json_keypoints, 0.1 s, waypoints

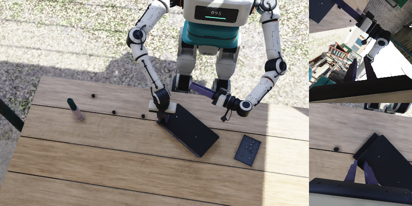R 580 -198 74, 0 1 -100, 1 100 1, 25. L 481 -65 290, -34 -94 0, 67 -24 70, 26. Base. Camera 1278 -70 1661, -44 -11 -89, -16 99 -4
{"right": {"points": [579.3, -199.1, 194.4, 579.7, -220.9, 74.3, 580.0, -175.8, 74.6]}, "left": {"points": [522.0, 48.2, 290.1, 496.7, -70.3, 305.8, 466.2, -59.2, 273.7]}, "base": [0.0, 0.0, 0.000]}

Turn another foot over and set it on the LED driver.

{"right": {"points": [579.3, -199.1, 196.5, 579.9, -221.0, 76.3, 579.9, -175.8, 76.6]}, "left": {"points": [522.2, 47.2, 290.9, 496.8, -71.3, 305.4, 466.4, -60.0, 273.4]}}
